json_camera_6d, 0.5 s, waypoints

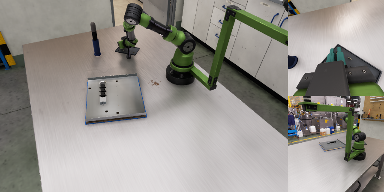R -156 -349 1468, -39 -10 92, 89 -31 34, 11. Camera 752, 0 -74 -67
{"arm": {"position": [-0.156, -0.349, 1.468], "rotation": [-0.249, -0.947, -0.204, 0.888, -0.308, 0.343], "gripper": 0.011}}

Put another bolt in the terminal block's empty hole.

{"arm": {"position": [-0.157, -0.352, 1.462], "rotation": [-0.255, -0.946, -0.200, 0.886, -0.311, 0.344], "gripper": 0.011}}
